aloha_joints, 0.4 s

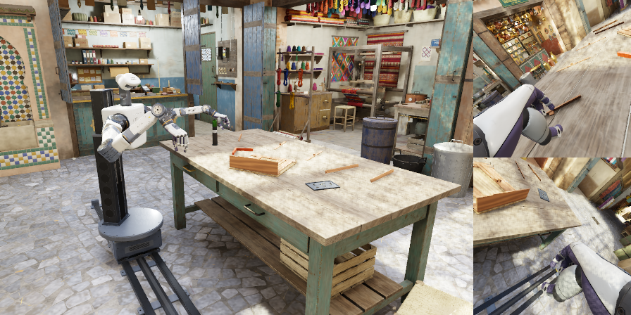R joints 58 64 -24 98 58 -96 29, 561 -460 183, 0 0 -100, 97 -26 0, 21, tips 15 22 125, 15 72 125, 7 43 75, -10 40 66, -21 39 59. L joints 41 79 -32 80 91 -42 -2, 611 564 102, 33 -13 -93, -94 -7 -33, 20, tips 15 -22 124, 15 -71 126, 6 -44 74, -10 -40 66, -21 -39 59. Torso joints 511. Base. Camera 1081 -2013 609, -14 95 -28, 99 14 -1
[0.717, 1.385, -0.560, 1.404, 1.589, -0.729, -0.038, 0.21, 0.015, -0.022, 0.124, 0.015, -0.071, 0.126, 0.006, -0.044, 0.074, -0.010, -0.040, 0.066, -0.021, -0.039, 0.059, 1.014, 1.119, -0.418, 1.715, 1.007, -1.679, 0.511, 0.22, 0.015, 0.022, 0.125, 0.015, 0.072, 0.125, 0.007, 0.043, 0.075, -0.010, 0.040, 0.066, -0.021, 0.039, 0.059, 0.511, 0.000, 0.000, 0.000]

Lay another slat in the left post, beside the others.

[0.756, 1.344, -0.600, 1.433, 1.227, -0.734, 0.485, 0.21, 0.014, -0.022, 0.124, 0.015, -0.072, 0.126, 0.006, -0.044, 0.074, -0.010, -0.041, 0.066, -0.021, -0.039, 0.059, 1.015, 1.119, -0.418, 1.714, 1.007, -1.679, 0.510, 0.22, 0.015, 0.022, 0.125, 0.015, 0.072, 0.125, 0.007, 0.043, 0.075, -0.010, 0.040, 0.067, -0.021, 0.039, 0.059, 0.511, 0.000, 0.000, 0.000]
